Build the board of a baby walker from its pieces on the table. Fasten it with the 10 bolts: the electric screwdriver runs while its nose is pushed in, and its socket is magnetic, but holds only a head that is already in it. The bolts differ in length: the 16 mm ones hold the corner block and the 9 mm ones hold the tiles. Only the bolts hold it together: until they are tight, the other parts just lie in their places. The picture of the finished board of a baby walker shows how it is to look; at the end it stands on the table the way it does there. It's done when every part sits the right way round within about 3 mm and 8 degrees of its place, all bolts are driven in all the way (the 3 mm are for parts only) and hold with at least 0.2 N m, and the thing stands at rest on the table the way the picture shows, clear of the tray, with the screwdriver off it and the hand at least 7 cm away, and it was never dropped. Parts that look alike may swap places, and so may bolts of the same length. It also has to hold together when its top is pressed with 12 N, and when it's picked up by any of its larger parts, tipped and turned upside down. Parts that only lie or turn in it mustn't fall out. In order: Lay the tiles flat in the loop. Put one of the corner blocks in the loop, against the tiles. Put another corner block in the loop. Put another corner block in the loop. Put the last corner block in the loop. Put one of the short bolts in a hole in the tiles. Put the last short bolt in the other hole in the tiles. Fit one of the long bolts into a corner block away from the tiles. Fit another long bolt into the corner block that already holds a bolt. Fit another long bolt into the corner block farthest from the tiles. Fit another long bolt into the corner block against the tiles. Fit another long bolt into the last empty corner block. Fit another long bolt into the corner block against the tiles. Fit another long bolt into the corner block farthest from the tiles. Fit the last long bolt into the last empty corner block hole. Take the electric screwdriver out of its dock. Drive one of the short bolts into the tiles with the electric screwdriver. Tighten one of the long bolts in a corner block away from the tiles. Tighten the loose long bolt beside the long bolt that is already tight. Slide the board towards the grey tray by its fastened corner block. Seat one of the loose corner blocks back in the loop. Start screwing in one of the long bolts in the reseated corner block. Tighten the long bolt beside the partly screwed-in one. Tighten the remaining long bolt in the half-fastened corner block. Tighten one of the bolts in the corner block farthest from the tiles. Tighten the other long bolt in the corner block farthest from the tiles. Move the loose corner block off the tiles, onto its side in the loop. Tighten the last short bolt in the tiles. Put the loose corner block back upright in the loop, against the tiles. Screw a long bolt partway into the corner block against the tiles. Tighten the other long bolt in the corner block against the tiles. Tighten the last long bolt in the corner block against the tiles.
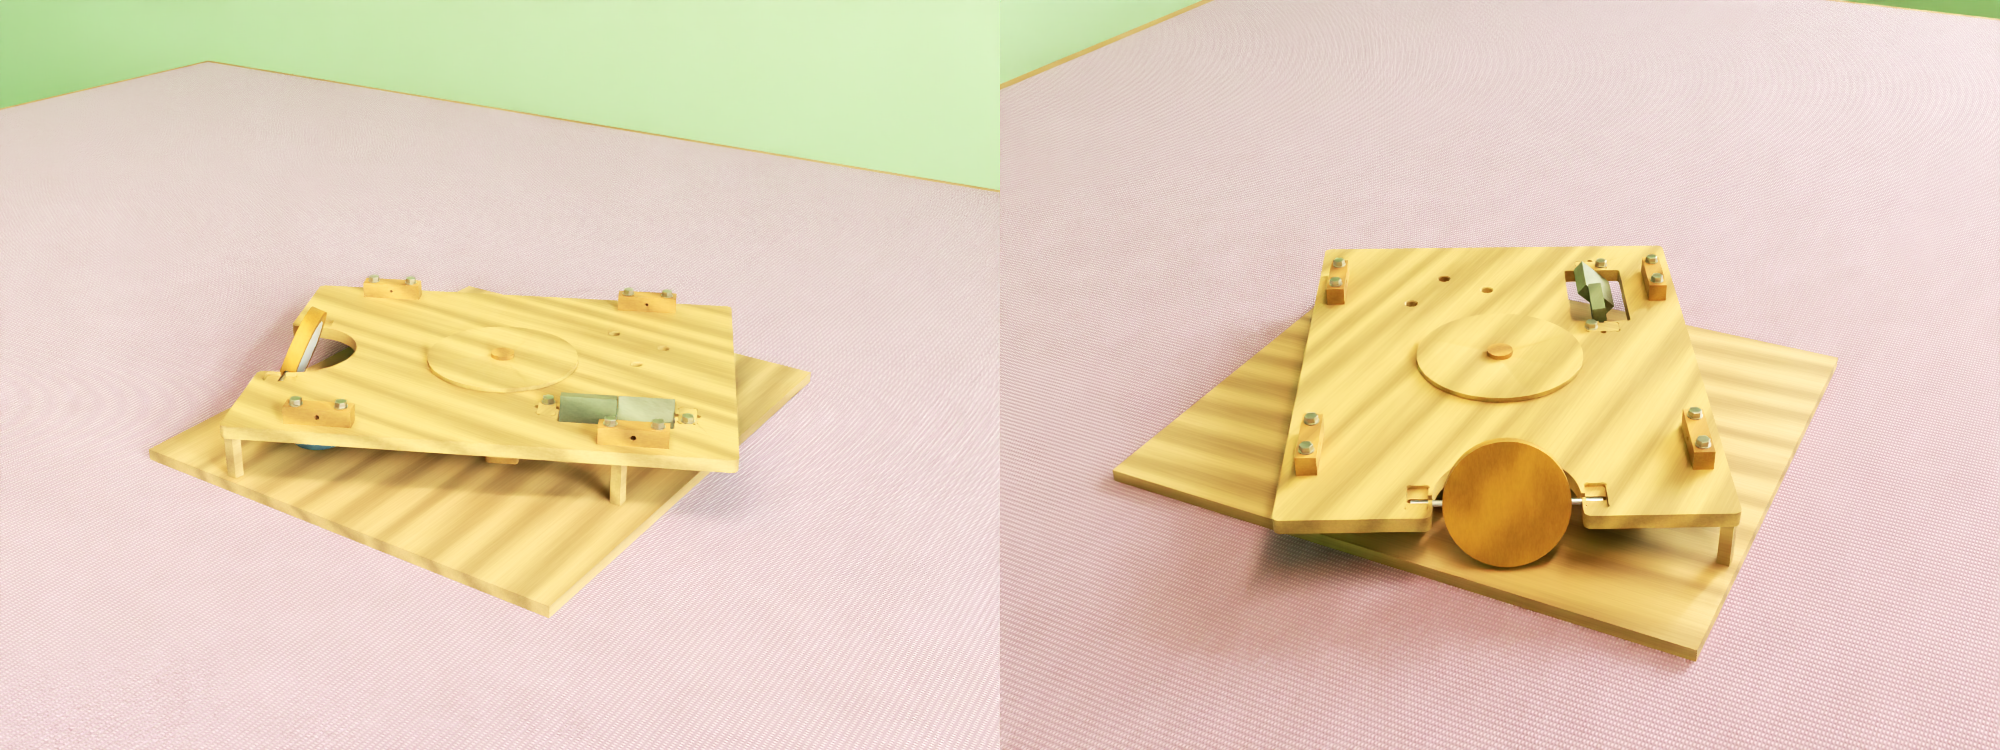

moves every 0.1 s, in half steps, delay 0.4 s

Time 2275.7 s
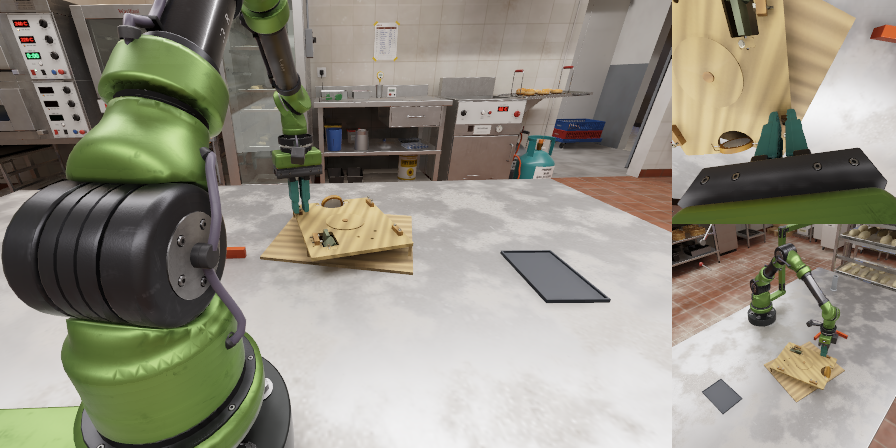C526 R475571407500600500408500460011e471471342

R502498504500424500500
R502500504500424500500
R500500503500422500500
R500500503500422500500
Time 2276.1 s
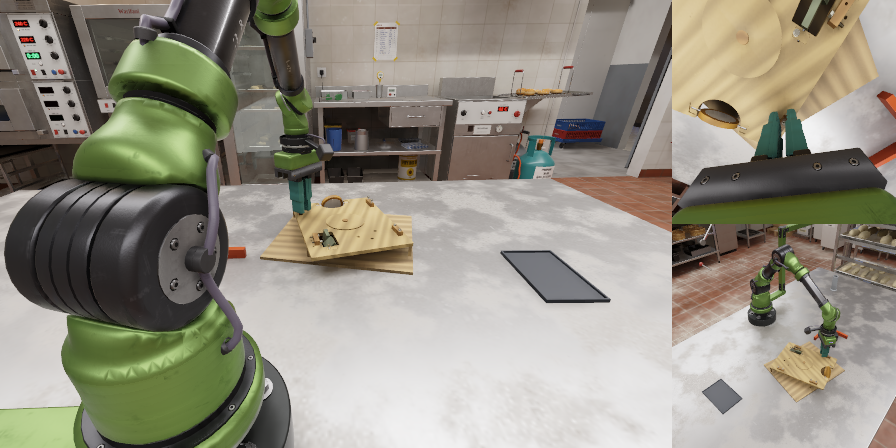C526 R475571408501600500445500416011e475472342

R499500504500422500500
R499502504500422500500
R499502504500432500500
R499500504500448500500
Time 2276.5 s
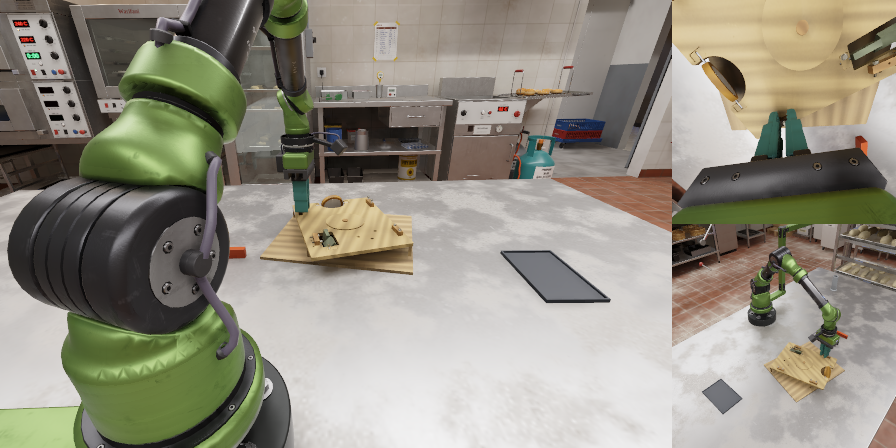C526 R475571409500600500499500400011e479473342

R499500501500466500500
hold
R500500500500496500500
hold
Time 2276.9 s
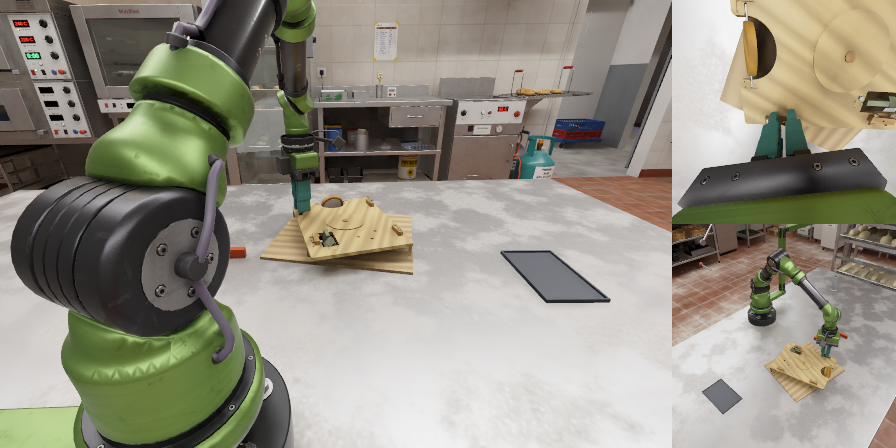C526 R475571409500600500552500414011e483475342

hold
hold
hold
hold
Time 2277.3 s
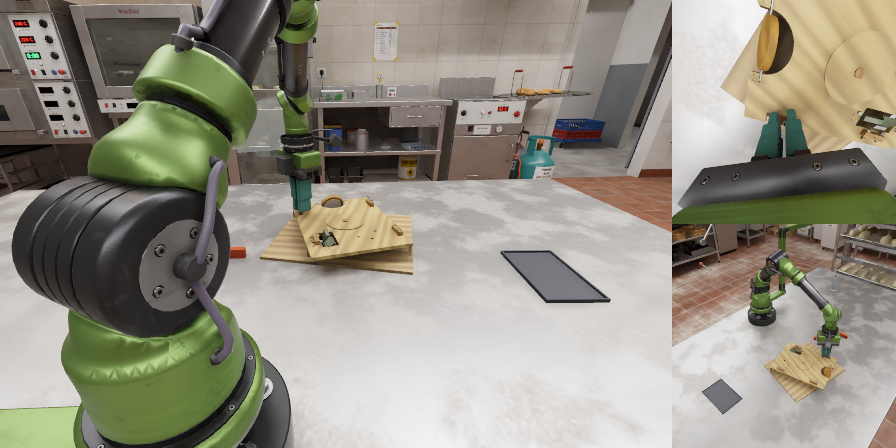C526 R475571410500600500565500424011e483475342

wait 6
R500500500500500500497
hold
hold
hold
R497500500500500500497
hold
R497500500500502500500
R500500500500514500508
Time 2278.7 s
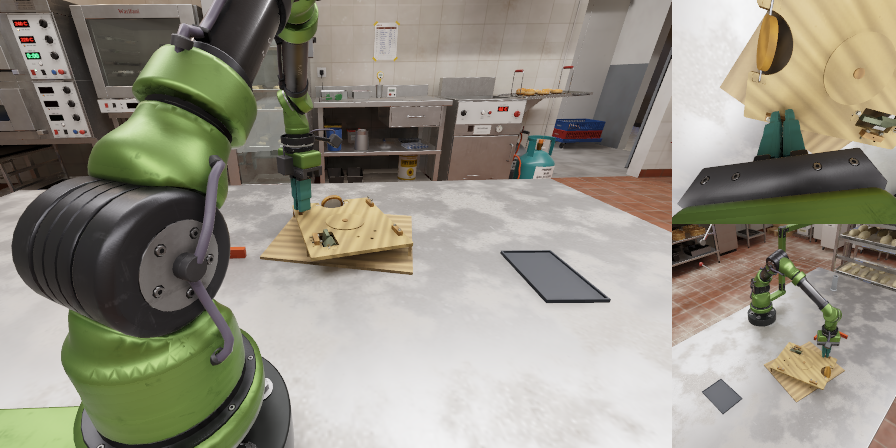C526 R475571410500600500564500424007e483475342

R500500500500530500500
R501500499500552500500
R500500497500568500500
R500500497501576501500
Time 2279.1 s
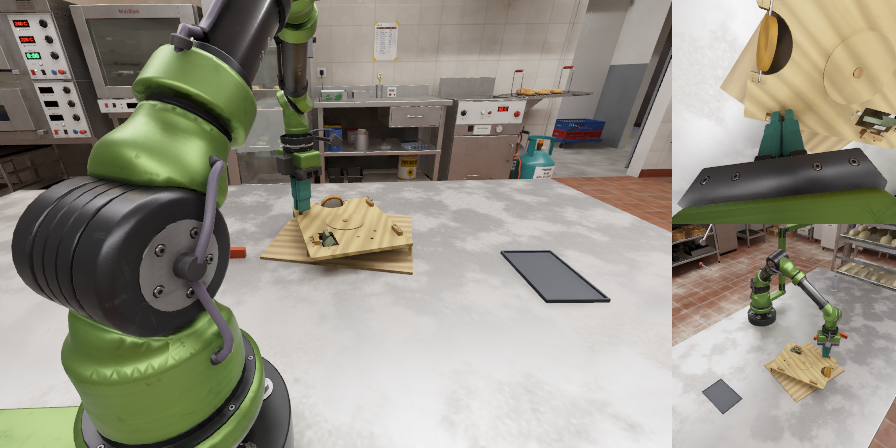C526 R475571410501600500563500422006e483475342

R500500497501578501500
R500500497500578500500
R498500496500578500500
R498498496500578500500
